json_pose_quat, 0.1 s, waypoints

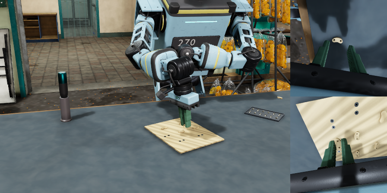R 654 -260 69, -1 14 -99, -94 -33 -4, 13. L 298 -137 49, 0 -3 -100, 98 -18 0, 40. Base. Camera 1589 -647 513, -92 23 -32, 24 97 0
{"right": {"position": [0.654, -0.260, 0.069], "rotation": [0.056, -0.815, 0.575, 0.045], "gripper": 0.013}, "left": {"position": [0.298, -0.137, 0.049], "rotation": [0.011, 0.767, 0.641, -0.010], "gripper": 0.040}, "base": [0.000, 0.000, 0.000]}

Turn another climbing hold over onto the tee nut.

{"right": {"position": [0.672, -0.277, 0.046], "rotation": [0.003, -0.799, 0.601, 0.005], "gripper": 0.010}, "left": {"position": [0.294, -0.138, 0.034], "rotation": [-0.001, 0.773, 0.635, -0.004]}}
